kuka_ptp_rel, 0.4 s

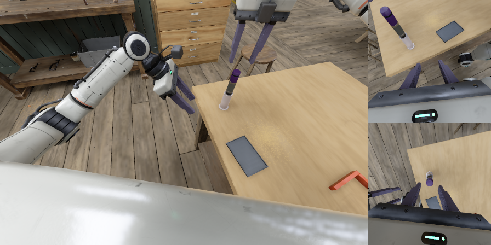R joints 99 13 -79 50 -92 104 35, 599 -127 262, 2 0 -100, 5 -100 0, 58. L joints 50 28 -43 100 76 -88 148, 479 31 136, 5 -57 -82, -100 -9 0, 60. Torso joints 326. Base. Camera 140 10 522, 54 8 -84, 14 -99 0

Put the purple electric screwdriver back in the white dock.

END
